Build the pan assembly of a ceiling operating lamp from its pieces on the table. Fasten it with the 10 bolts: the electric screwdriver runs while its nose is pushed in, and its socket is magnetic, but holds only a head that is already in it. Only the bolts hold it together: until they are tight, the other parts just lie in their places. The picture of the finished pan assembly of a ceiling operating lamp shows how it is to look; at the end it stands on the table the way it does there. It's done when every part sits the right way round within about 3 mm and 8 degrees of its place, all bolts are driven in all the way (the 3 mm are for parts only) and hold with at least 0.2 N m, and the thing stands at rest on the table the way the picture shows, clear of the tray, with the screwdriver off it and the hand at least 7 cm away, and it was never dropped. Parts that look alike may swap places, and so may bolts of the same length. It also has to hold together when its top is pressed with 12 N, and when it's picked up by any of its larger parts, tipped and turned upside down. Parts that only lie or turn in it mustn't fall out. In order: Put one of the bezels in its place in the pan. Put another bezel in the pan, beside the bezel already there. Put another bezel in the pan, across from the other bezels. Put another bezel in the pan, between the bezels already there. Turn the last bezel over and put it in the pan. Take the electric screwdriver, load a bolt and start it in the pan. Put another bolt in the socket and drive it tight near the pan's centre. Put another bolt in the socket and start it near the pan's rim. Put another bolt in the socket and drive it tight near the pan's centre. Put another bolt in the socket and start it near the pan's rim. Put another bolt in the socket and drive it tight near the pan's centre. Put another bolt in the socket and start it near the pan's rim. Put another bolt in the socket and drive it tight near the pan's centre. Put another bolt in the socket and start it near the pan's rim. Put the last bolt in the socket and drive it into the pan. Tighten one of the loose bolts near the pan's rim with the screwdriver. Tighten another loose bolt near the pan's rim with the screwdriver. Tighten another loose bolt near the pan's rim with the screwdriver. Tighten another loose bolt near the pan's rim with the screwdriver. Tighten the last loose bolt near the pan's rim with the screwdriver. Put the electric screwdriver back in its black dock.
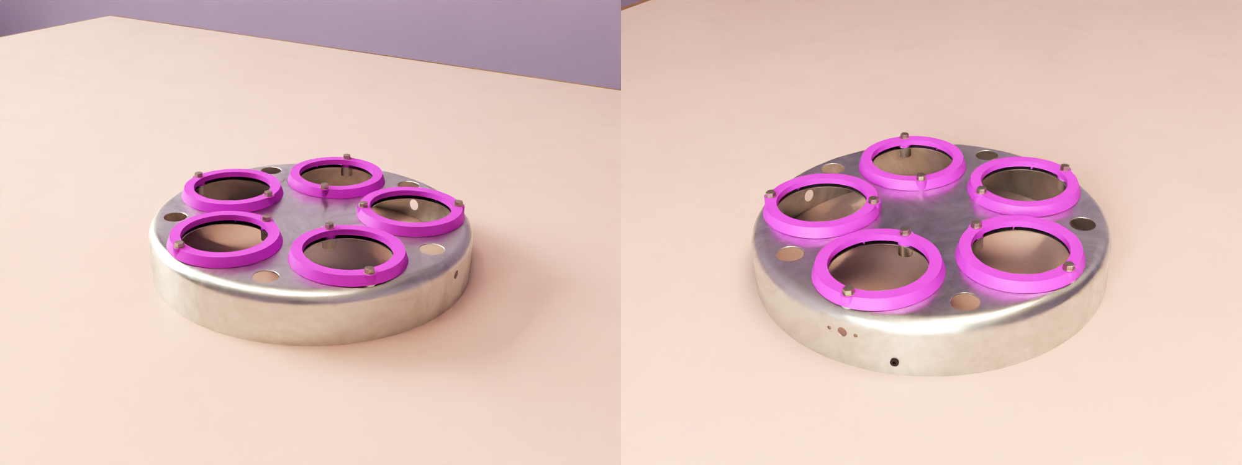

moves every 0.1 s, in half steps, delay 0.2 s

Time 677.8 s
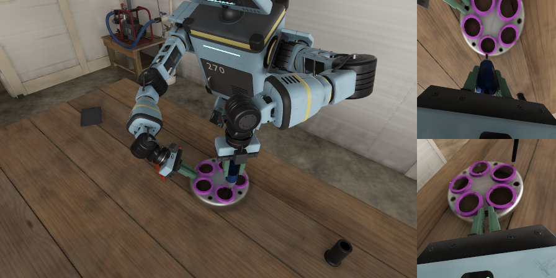C541 R494666387581558492491500400009e446615466 L522630361500600500598500520033e594562386

hold
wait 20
L499504498
L499508498
hold
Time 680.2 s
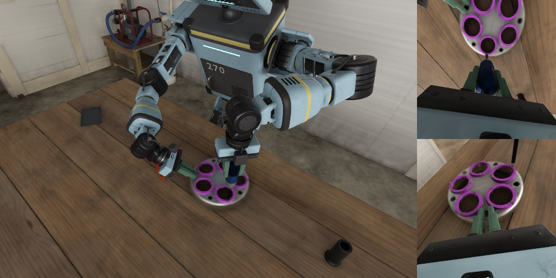C541 R494666387581558492491500400009e446615466 L523631361500600500598500520033e594562386

L500502500
L500504500
L500506500
L501506498
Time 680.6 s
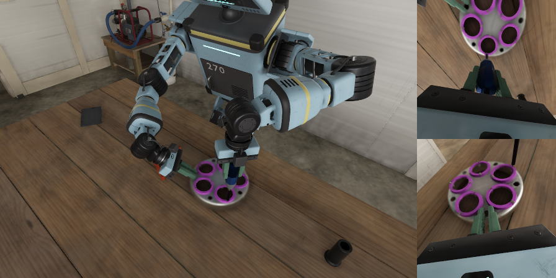C541 R494666387581558492491500400009e446615466 L522632360500600500598500520033e593563386

L499510498
L499510498
L500510500
L500512500
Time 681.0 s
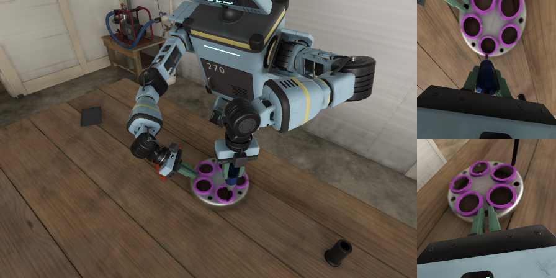C541 R494666387581558492491500400009e446615466 L522633360500600500598500520033e593563386

hold
hold
hold
L500508500
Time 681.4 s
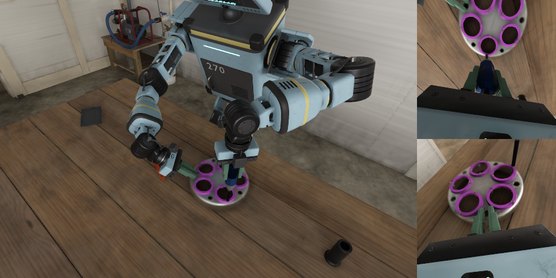C541 R494666387581558492491500400009e446615466 L522634360500600500598500520033e593563386

hold
hold
L501508498
hold
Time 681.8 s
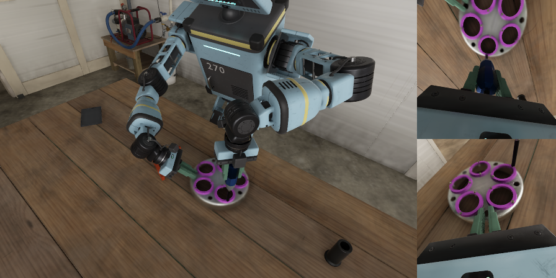C541 R494666387581558492491500400009e446615466 L522634361500600500598500520033e593563386

hold
hold
L500508500
hold
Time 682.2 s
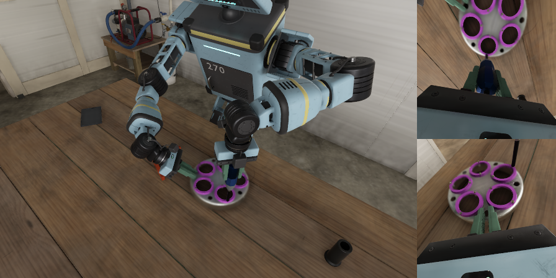C541 R494666387581558492491500400009e446615466 L522634360500600500598500520033e593564386

hold
L500508500
hold
hold
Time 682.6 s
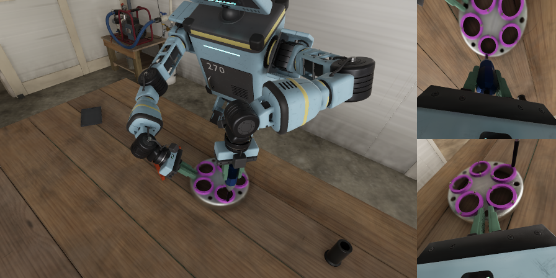C541 R494666387581558492491500400009e446615466 L522634361500600500598500520033e593564386

hold
L500508500
hold
hold
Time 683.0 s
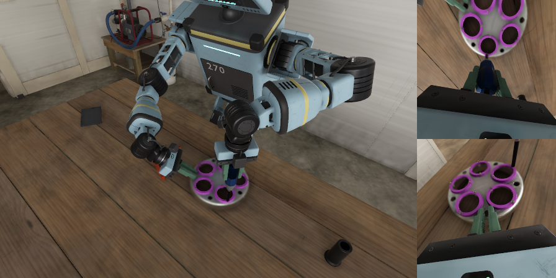C541 R494666387581558492491500400009e446615466 L522634361500600500598500520033e593564386

L501508498
hold
hold
L500508500
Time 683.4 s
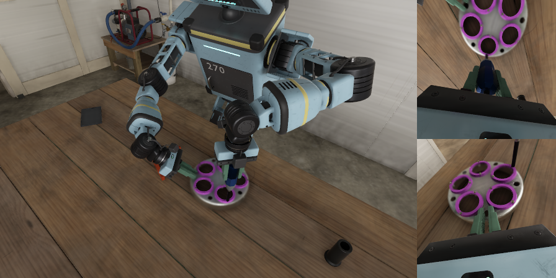C541 R494666387581558492491500400009e446615466 L522634361500600500598500521033e593564386

hold
hold
hold
hold
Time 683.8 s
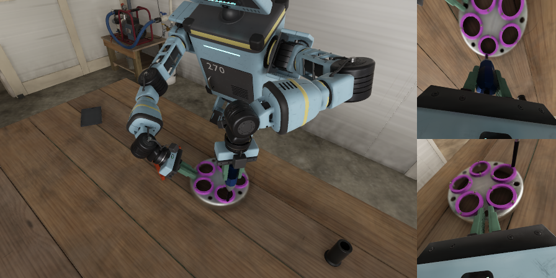C541 R494666387581558492491500400009e446615466 L522634361500600500598500520033e593564386

L500506500
L500500500
L500498500
L500500500
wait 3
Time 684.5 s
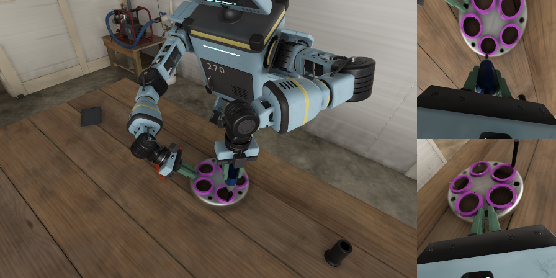C541 R494666387581558492491500400009e446615466 L522634361500600500598500520033e593563386

hold
hold
hold
hold
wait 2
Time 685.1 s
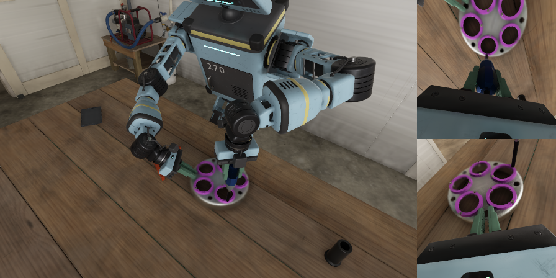C541 R494666387581558492491500400009e446615466 L522634361500600499598500520033e593563386

L503500497503500503500
L513500491510500511500
L523502483513500520500
L530504479518500525500
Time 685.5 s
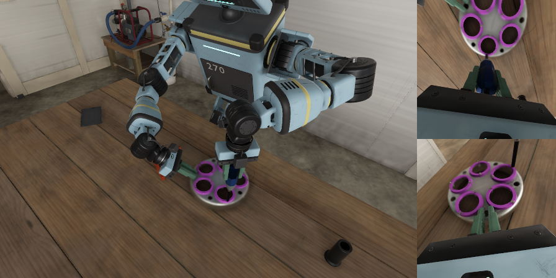C541 R494666387581558492491500400009e446615466 L523634360498600501598501520033e594564386

L533508476520500528500
L535510476522500528500
L535512476520500528500
L530512479516500525500
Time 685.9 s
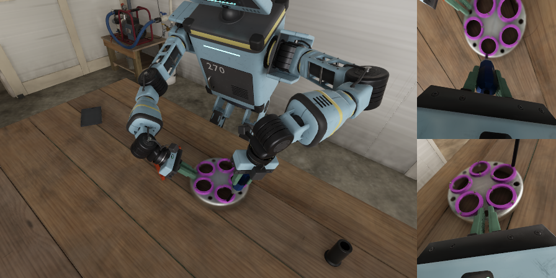C541 R494666387581558492491500400009e446615466 L530635356478596515596519521033e605570387

L523510483512500518500
L516508488509500513500
L511504490506500508500
L508496494
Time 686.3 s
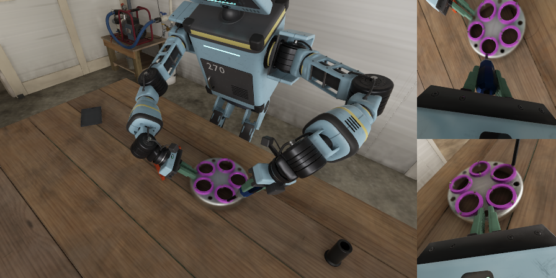C541 R494666387581558492491500400009e446615466 L535637352461588526591533524033e613577389

L503486497
L496480499499500498500
L484476504495500495500e490480497
Re496508501 L469476515492502490500
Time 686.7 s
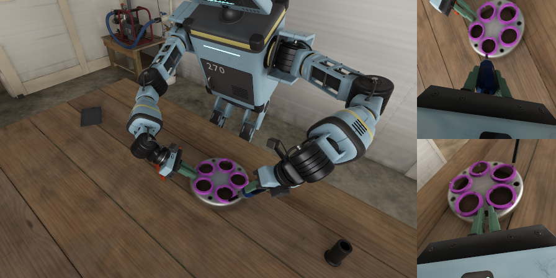C541 R494666387581558492491500400009e446615466 L537636351459587527590535525033e614578389

L450478524491500485500e467472491
Re496510501 L433486534489500480500
L416482538485500479500e431456486
Re491512502 L415498548484500473500
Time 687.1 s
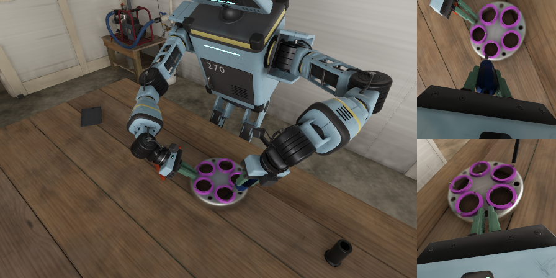C541 R494665387581559492491500400009e446615466 L529631355467592522593528523033e610574388

L408480542481500477500
L414496546486500476500e394462495
Re500504500 L417492540485500479500
L431496534486500482500
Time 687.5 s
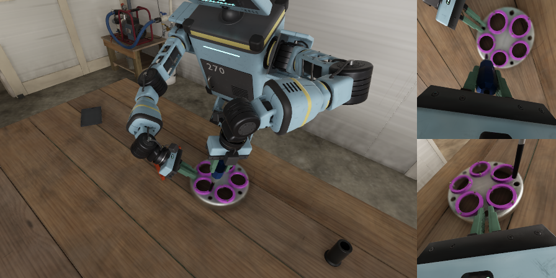C541 R494666387581558492491500400009e445616466 L510630365486598510597512520033e592565385

L450504526491500485500
L465502516494500492500
L481508510497500495500
L493508502
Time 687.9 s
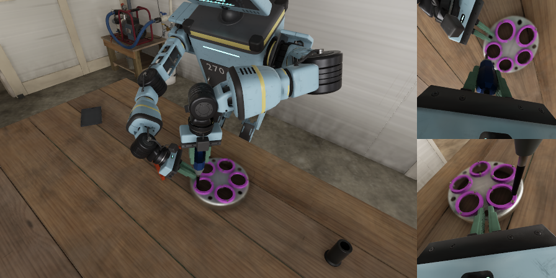C541 R494666387581558492491500400009e445616466 L496629371498600501598501520033e573560386

L498506499
hold
hold
hold
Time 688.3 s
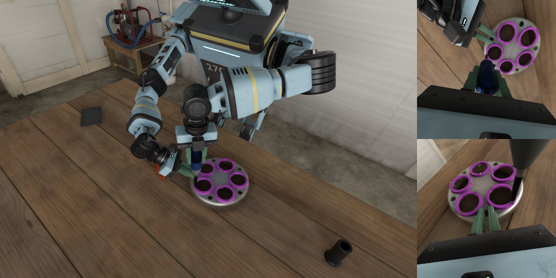C541 R494666387581558492491500400009e445616466 L495631372500600500598500520033e569560386

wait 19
L501504498
L501508498
L501508498
hold
L501502498e495494503
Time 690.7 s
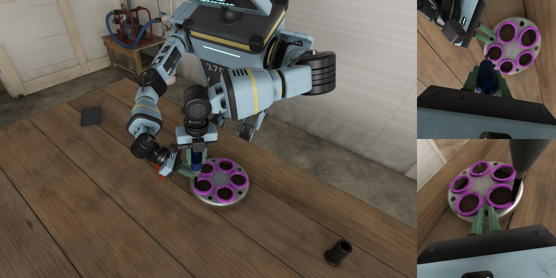C541 R494666387581558492491500400009e445616466 L495632372500600500598500520033e569561386

Re502502499 L499504498
L498506499
L500508500
L502510501501500498500
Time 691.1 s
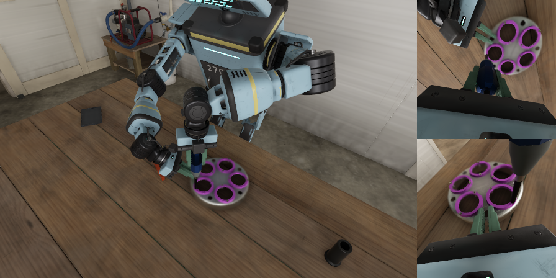C541 R494666387581558492491500400009e444616466 L495633372499600500598501520033e568560387

L500510500
L501512498
L501508498
hold
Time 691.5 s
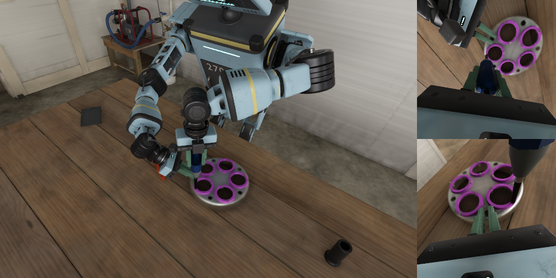C541 R494666387581558492491500400009e445616466 L495633372500600500598500520033e568560387

L501508498
hold
hold
L501508498
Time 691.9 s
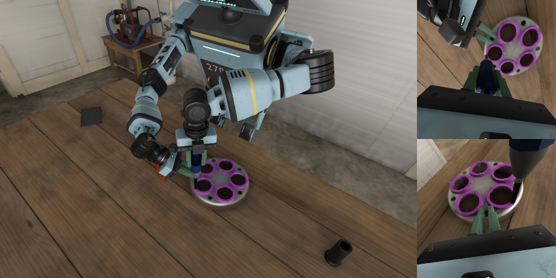C541 R494666387581558492491500400009e445616466 L495634372500600500598500520033e568560387

hold
hold
hold
hold
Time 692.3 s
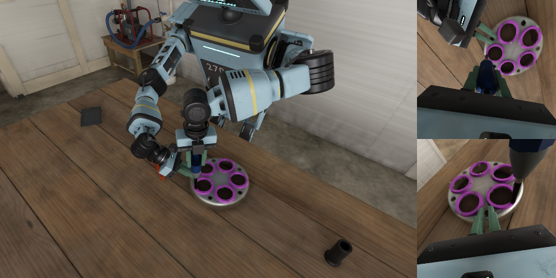C541 R494666387581558492491500400009e445616466 L495634372500600500598500520033e568560387

L501508498
hold
hold
hold
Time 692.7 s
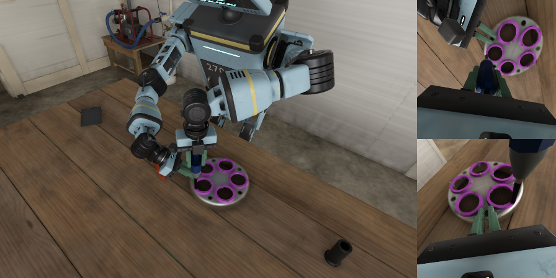C541 R494666387581558492491500400009e445616466 L495634372500600500598500520033e568560387

hold
L500508500
hold
hold
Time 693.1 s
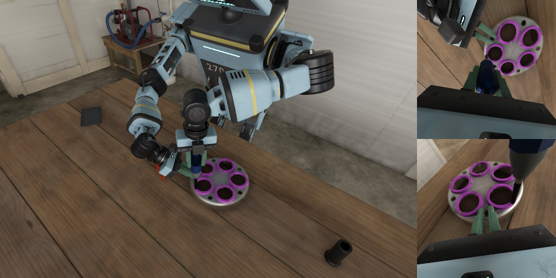C541 R494666387581558492491500400009e445616466 L495634372500600500598500520033e568560387

hold
L501508498
hold
hold
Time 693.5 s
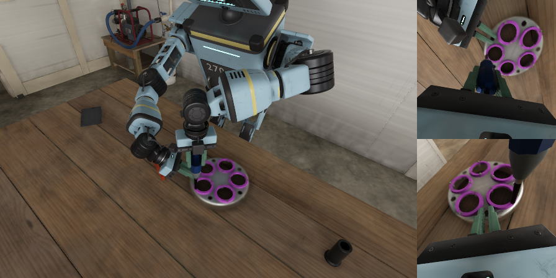C541 R494666387581558492491500400009e445616466 L495634372500600500598500521033e568560387

hold
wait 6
L501502498
L501496498
hold
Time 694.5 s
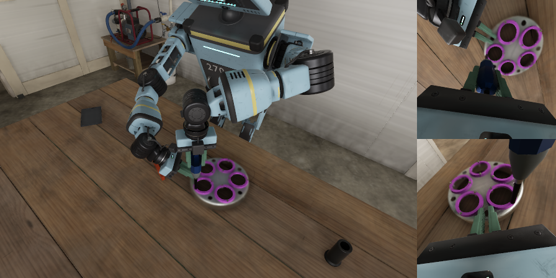C541 R494666387581558492491500400009e445616466 L495634372500600500598500520033e568560387

hold
hold
hold
hold
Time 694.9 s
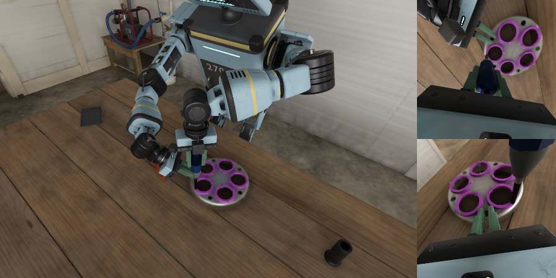C541 R494666387581558492491500400009e445616466 L495634372500600500598500520033e568560387

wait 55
L508500494503500505500
L518502488509500513500
L526504480515500522500
L533506478518500525500
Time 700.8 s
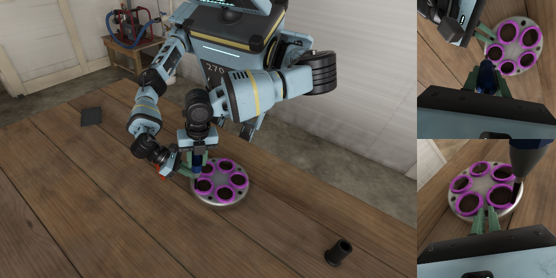C541 R494666387581558492491500400009e445616466 L496634371497600502598503520033e569561386

L533508476520500528500
L535512476520500528500
L533514478518500525500
L528514478515500522500
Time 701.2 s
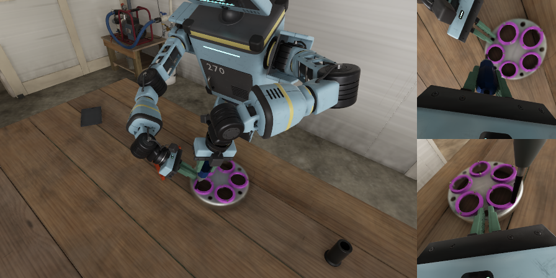C541 R494666387581558492491500400009e445616466 L503635367475596516595521521033e585567384

L523512483511500515500
L516510488508500510500
L510502492505500505500
L508496494
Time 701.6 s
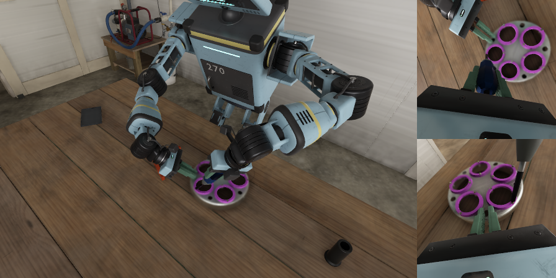C541 R494666387581558492491500400009e445616466 L508637363460588526591534525033e597576384

L510484492
R498512501501500504510 L520476487499500498500
R498508501 L539470479497500497500
R498502501 L555470471495500495500
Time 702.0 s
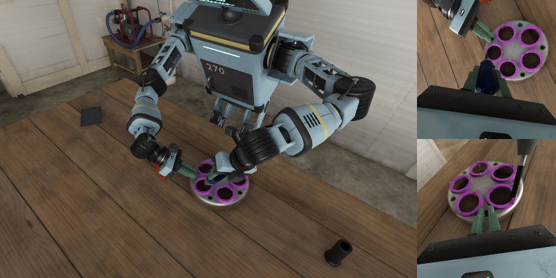C541 R494666387581558492491500400009e445616466 L511636362459587528590535525033e599577385

R496488501 L571470465494500490500e532482511
R491472502 L583472458493500488500
R481454503 L592474456491500487500
R466450504 L600478456491500487500
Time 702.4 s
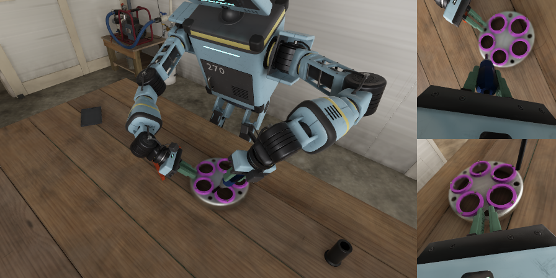C541 R493664387580559492491500400019e444615466 L524629355464590524592531524033e605574386

R450440503 L601476454491500485500e535486515
R436440506e460474510 L601476454491500485500
R426442507 L599478453491500485500e528490513
R421450510e464476509 L600482456491500485500
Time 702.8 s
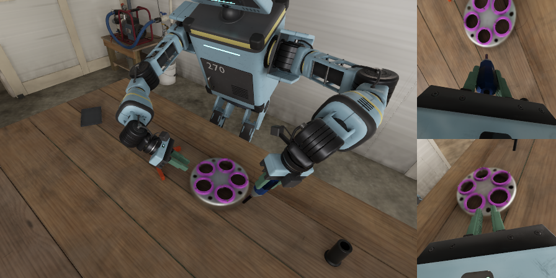C541 R485652388580560492491500400019e437609468 L545624345473595518595523522033e613572390

R427444504 L597474453489502487500e518488511
R442470510 L599484453491500485500
R458468503 L596472451489500485500
R470480503 L598474451489500485500
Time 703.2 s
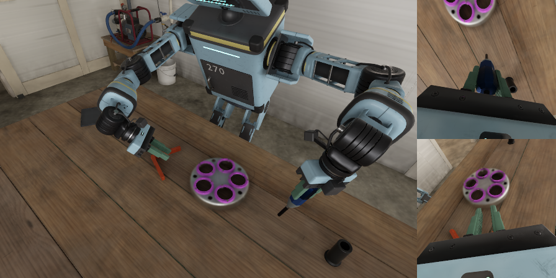C541 R469642390580559492490500400019e429604470 L567621335483598511597514520033e619570392

R485494502 L595480452491500485500
L590482455491500487500e498488501
Re505494497 L576488464493500488500
L561496472492500490500
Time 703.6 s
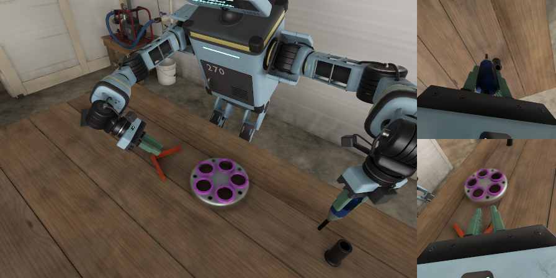C541 R463637390580559492491500400019e427601471 L588616325494600505598505520033e620569393

L540506480
L524514488497500495500
L508510494
L502508499
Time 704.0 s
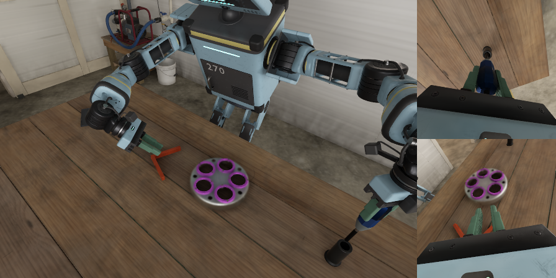C541 R464638390580559493491500400019e428601471 L600616320499600501598501520033e620568394

L502504501
hold
hold
hold
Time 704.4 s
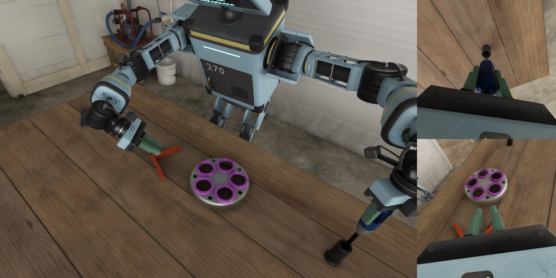C541 R464638390580559492491500400019e428601471 L601618319500600500598500520033e620569393

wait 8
L500502500
L498510499
L498522499
L500532500
L500544500
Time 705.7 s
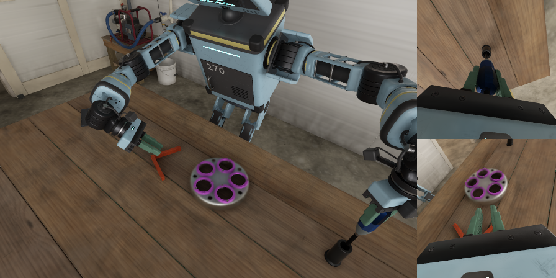C541 R464638390580559492491500400019e428601471 L600620319500600500598500520033e620569393

L498554501
L499558502
L499556502
L499548502
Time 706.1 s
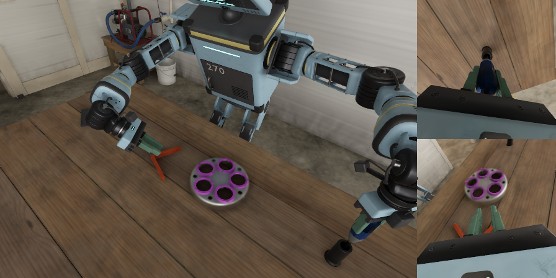C541 R464638390580559492491500400019e428601471 L600631319501600500598499520033e621572393

L500536500
L500524500
L500516500
L500508500
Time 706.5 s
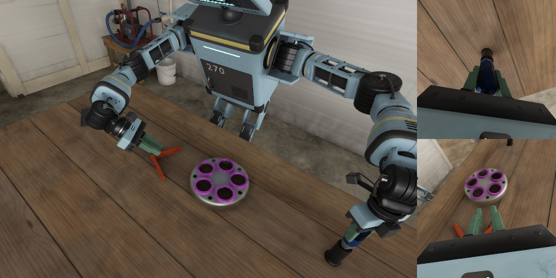C541 R464638390580559492491500400019e428601471 L600641319500600500598500520033e621576393

hold
L498500499
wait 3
L498502499499500502529
hold
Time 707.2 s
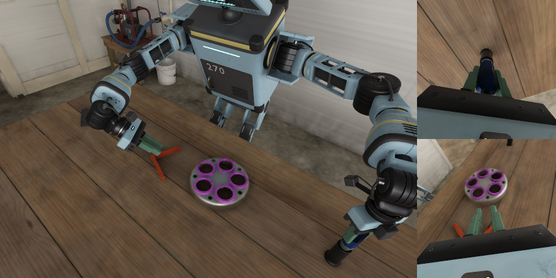C541 R464638390580559492491500400019e428601471 L600643319501600500598499520033e621577392

hold
hold
hold
L502494501
